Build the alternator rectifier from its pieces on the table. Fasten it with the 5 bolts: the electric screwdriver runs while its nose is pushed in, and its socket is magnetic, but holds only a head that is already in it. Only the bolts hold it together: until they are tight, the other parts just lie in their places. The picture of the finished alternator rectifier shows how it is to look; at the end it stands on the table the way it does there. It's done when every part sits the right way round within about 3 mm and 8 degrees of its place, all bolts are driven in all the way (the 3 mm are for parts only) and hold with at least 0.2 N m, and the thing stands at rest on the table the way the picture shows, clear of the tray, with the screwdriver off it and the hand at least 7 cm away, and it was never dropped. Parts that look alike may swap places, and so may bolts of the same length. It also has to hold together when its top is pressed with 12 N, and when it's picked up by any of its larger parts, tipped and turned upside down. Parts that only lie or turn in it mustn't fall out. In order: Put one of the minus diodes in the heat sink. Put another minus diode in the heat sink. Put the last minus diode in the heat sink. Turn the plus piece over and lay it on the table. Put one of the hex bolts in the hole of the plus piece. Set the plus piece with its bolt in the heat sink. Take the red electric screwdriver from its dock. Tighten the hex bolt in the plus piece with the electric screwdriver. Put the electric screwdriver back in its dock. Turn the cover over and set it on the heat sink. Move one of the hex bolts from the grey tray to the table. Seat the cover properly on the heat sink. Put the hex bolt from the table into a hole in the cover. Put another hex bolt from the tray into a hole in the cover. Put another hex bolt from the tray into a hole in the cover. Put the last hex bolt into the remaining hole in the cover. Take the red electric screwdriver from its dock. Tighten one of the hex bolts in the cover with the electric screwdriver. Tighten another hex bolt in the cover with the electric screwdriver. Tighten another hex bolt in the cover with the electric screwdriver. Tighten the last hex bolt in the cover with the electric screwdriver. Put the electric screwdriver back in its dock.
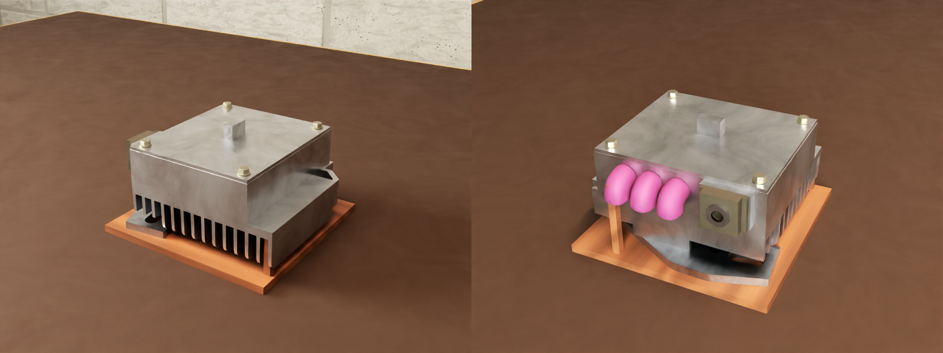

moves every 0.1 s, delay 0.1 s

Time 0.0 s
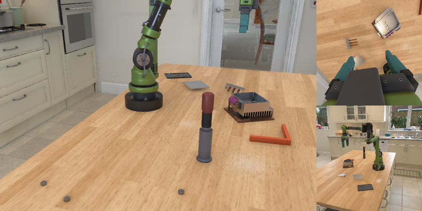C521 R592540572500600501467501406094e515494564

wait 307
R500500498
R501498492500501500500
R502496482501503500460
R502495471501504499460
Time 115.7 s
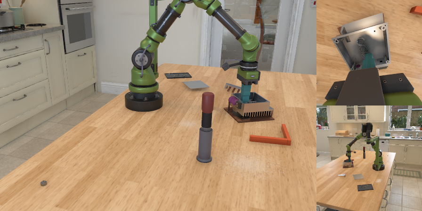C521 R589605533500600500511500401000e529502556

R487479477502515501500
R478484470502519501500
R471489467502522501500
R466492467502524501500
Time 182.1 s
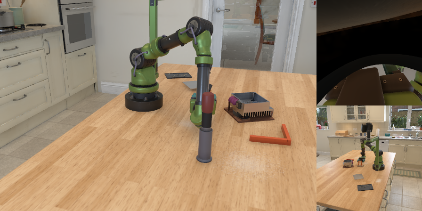C521 R549602540520500598402500520068e537531516

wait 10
R500500502
R500500505
R500500509
R500500512
R501500514
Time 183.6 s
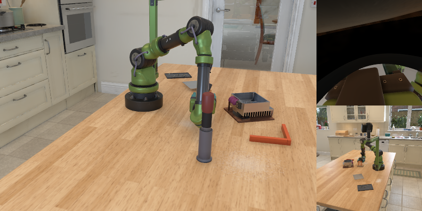C521 R549602542520500598402500520068e538531517

R502500513
R501500509
R500500505
hold
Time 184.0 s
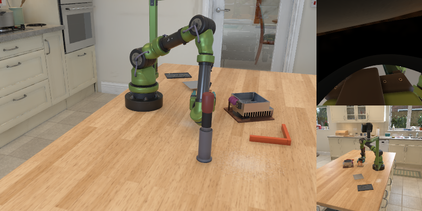C521 R549602547520500598402500520068e540530521

hold
R501500500500500500492
hold
R500500500
R500500500500500500492
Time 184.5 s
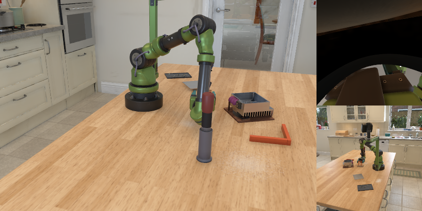C521 R550602548520500598402500520061e540530521

hold
R499500500500500500492
hold
hold
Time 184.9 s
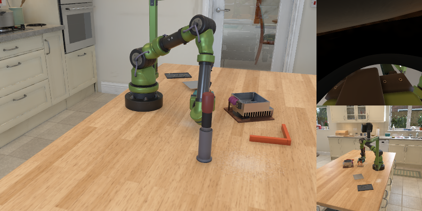C521 R550602548520500598402500520056e540530521

hold
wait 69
R500498500
R501495500
R502490501499498500500
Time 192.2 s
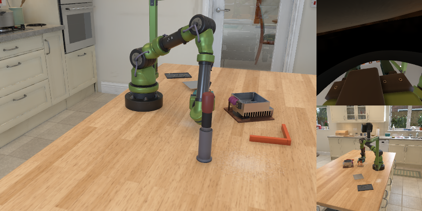C521 R549601548520500598402500520056e540530521

R503485503498495499500
R505482507497491498500
R508481510495487497500
R510483513493483496500
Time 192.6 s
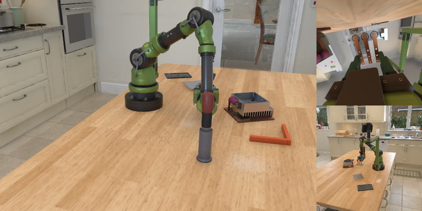C521 R551595550510504599401503510056e539524525

R512485516491480495500
R512488517490478494500
R513491516489478494500
R514493515489479493500
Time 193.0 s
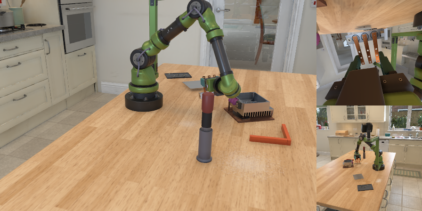C521 R556589557480519596403509478056e539516537

R514494515489479492500
R515497514489479491500
R517499514488479490500e505498527
R518500515488479489500
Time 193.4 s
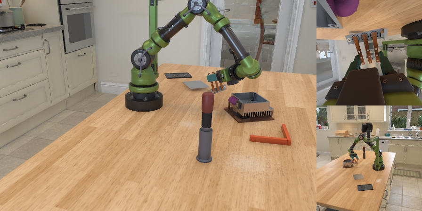C521 R563587563455538581417514447056e540513547

R519501515488479488500
R520503514488480487500
R521505513488481487500
R522507513489481486500
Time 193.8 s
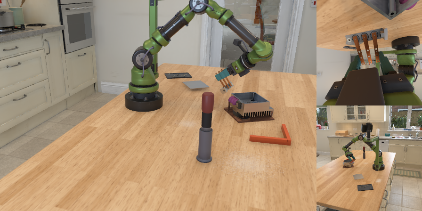C521 R571588569442561555440514421056e542513559

R523509515490482484500
R523512515490482483500
R524514515491483482500
R524515515492483482500
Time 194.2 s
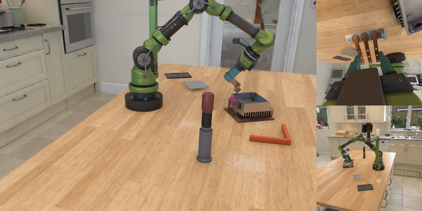C521 R581593575447580528468511406056e542513568

R523516515493484481500
R523518516494484480500
R525518517496485480500
R527520518497485479500
